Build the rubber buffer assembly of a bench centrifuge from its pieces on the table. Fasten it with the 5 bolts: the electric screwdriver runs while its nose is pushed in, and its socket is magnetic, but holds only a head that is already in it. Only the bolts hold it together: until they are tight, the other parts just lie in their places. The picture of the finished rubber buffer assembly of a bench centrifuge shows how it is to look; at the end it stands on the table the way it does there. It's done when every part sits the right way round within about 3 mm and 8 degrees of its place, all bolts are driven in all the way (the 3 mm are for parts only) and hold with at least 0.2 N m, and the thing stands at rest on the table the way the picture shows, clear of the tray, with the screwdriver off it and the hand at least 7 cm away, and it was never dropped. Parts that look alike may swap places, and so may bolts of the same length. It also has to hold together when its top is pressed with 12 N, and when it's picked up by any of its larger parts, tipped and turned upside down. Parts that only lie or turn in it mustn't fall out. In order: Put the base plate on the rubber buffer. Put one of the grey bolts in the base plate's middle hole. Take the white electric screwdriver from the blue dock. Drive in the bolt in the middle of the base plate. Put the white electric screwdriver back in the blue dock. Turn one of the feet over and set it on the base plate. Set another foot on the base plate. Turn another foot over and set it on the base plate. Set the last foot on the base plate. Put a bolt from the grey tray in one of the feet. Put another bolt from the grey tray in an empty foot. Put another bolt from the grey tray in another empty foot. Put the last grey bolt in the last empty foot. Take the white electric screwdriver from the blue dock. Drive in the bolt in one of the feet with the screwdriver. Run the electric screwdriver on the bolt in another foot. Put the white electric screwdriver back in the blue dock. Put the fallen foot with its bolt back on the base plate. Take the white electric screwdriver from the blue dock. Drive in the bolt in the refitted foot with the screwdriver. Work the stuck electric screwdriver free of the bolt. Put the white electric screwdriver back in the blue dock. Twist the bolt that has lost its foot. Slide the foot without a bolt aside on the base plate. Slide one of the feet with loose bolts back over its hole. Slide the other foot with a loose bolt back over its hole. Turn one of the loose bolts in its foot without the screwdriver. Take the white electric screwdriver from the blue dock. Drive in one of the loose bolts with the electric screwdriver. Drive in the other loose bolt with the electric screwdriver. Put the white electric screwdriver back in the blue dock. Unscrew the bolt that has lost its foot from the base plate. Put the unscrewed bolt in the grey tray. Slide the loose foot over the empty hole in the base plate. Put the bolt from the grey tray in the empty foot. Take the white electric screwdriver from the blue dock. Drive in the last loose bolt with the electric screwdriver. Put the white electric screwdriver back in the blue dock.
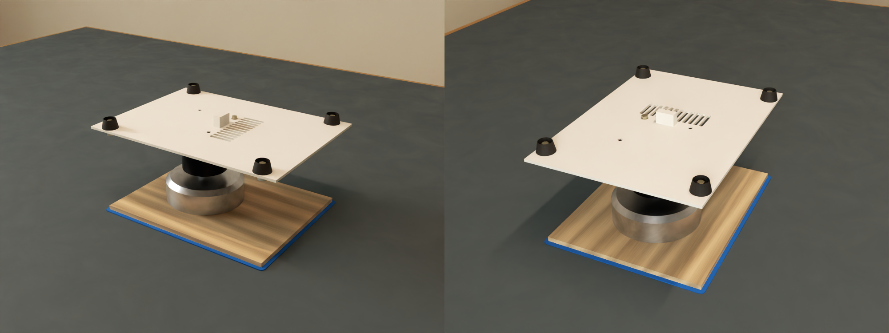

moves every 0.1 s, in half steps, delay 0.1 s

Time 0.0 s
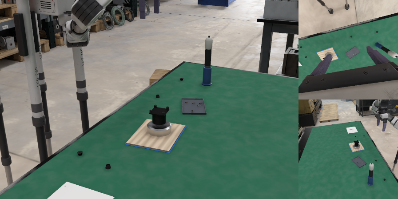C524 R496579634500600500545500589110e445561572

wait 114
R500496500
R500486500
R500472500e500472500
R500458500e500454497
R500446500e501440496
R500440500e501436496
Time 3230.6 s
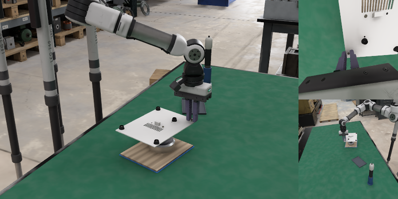C524 R531644530501600500428501569012e447554540

R500500500500550500500
R500500500500516500488
hold
hold
hold
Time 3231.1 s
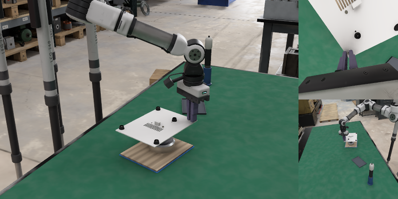C524 R531644530501600500445501584006e447553540

hold
hold
R501500498498474499500
R501500498498432499500
R501500498498398499500
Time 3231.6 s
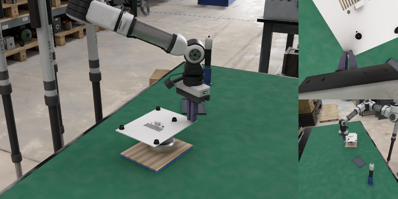C524 R531644530501600500430501571006e447554540

R503500500499384502500
R503500500499382502500
R503500500498384499500
R503500500500384497500
R501500498498384499500
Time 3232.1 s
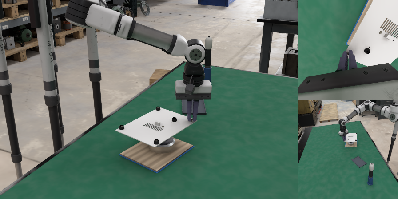C524 R531644530501600500402501480006e446557540

R501500498498382499500
R501500498498382499500
R500500500498384499500
R500500500498384499500
R500500500500384500500e496516499
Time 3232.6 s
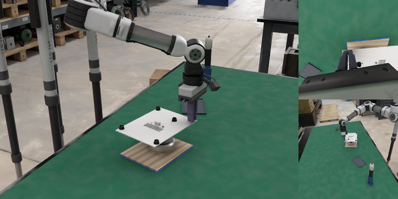C524 R531644530501600500465501406006e445559539

R500500500499382502500
R501500498499384502500
R501500498498384499500
R501500498500384500500
R500500500498382499500
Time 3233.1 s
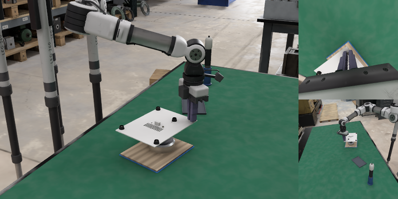C524 R532644530500600500560500420006e444562539

R500500500498382499500
R500500500500384500500
R501500498499384502500
R501500498499384502500
R500500500498382499500
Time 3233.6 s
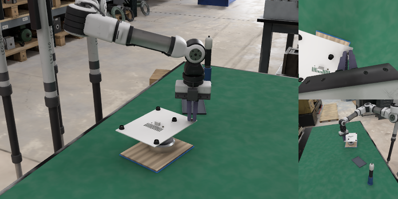C524 R531644530500600500600500508006e444563539

R500500500498382499500
R500500500500384500500
R501500498499384502500
R501500498500408500500
R501500498498450499500
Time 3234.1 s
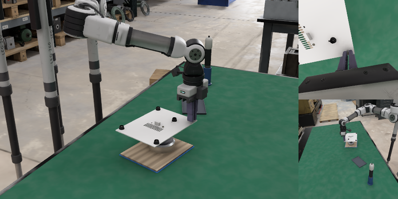C524 R531644530500600500550500586006e443565539

R501500498500484500500
hold
hold
R501500498498502499500
hold
